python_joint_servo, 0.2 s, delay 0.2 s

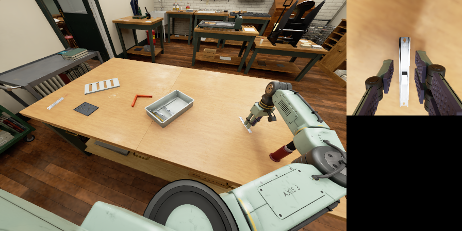R joints 62 93 -92 68 93 -89 -18, 789 -296 804, 0 0 -100, -41 91 0, 29. Torso joints 621. Base. Head 17 47. Camera 232 23 1350, 65 20 -73, 29 -96 0
arm.servo_j([1.079, 1.614, -1.607, 1.189, 1.627, -1.554, -0.316])
arm.gripper.move(0.029)
torso.move(0.621)
base.move(0.000, 0.000, 0.000)
head.move(0.298, 0.822)

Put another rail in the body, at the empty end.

arm.servo_j([1.072, 1.585, -1.617, 1.184, 1.604, -1.533, -0.314])
arm.gripper.move(0.030)
